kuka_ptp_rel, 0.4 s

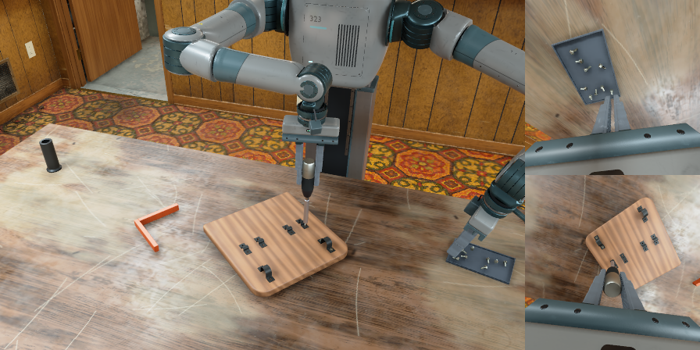R joints 92 12 -93 99 -89 87 77, 547 42 180, 0 0 -100, 19 -98 0, 32. L joints 58 67 -72 96 94 -77 -85, 524 420 33, -10 -29 -95, 94 -33 0, 7. Torso joints 692. Base. Camera 1486 259 857, -77 -28 -57, -33 94 -1

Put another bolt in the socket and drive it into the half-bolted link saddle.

R: PTP_REL {A1 -0.16, A2 -0.03, A3 -0.11, A4 -0.01, A5 -0.17, A6 -0.11, A7 0.02}
R: GRIP(22.0)
L: GRIP(8.7)
